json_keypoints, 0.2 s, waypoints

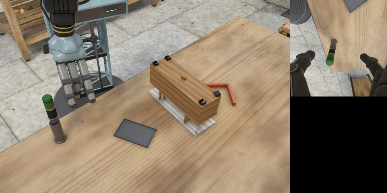R 669 -154 1048, 3 -13 -99, 99 12 2, 120, tips 0 -75 176, 30 124 157, 0 68 178, -30 124 157. Base. Camera 1377 -184 1638, -65 28 -71, 39 92 0
{"arm": {"points": [665.4, -138.7, 1167.1, 600.0, -162.8, 1047.0, 738.9, -145.8, 1049.4], "thumb": [0.0, -74.9, 176.4], "index": [30.3, 124.4, 157.1], "middle": [0.0, 68.5, 178.1], "ring": [-30.3, 124.3, 156.6]}, "base": [0.0, 0.0, 0.000]}

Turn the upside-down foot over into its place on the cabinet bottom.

{"arm": {"points": [678.6, -92.8, 1162.2, 620.4, -112.6, 1041.9, 743.9, -99.7, 1044.2], "thumb": [0.0, -67.9, 175.4], "index": [30.3, 124.5, 157.0], "middle": [0.0, 56.5, 178.1], "ring": [-30.3, 124.4, 156.5]}, "base": [0.0, 0.1, 0.000]}
